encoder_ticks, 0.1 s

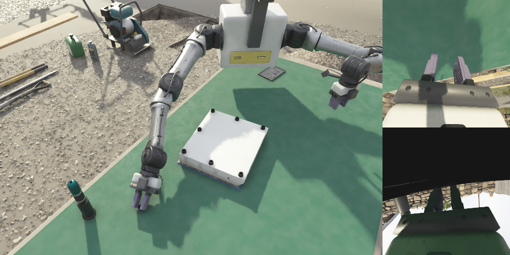R joints 80 32 -107 28 61 -18 -129, 819 -513 29, 81 -29 -50, 34 94 0, 18. L joints 82 59 -68 115 93 -106 76, 460 299 168, 1 0 -100, -34 94 0, 36. Torso joints 173. Base. Camera 1295 -343 878, -71 2 -70, 4 100 -1
2961,2408,834,2366,2744,1839,577,18,2980,2717,1279,3358,3101,844,2910,36,173,0,0,2048

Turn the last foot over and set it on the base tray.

2960,2407,834,2364,2744,1839,577,0,2978,2714,1274,3359,3094,845,2901,36,177,0,0,2048
